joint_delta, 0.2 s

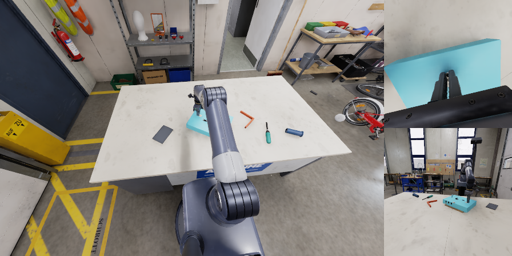R joints -2 79 37 0 64 121, 700 24 82, -1 0 -100, 88 -47 -1, 7. Torso joints 586. Base. Head -6 54. Camera 15 146 842, 58 -6 -81, -10 -99 0

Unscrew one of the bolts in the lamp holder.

R500500500500500500493
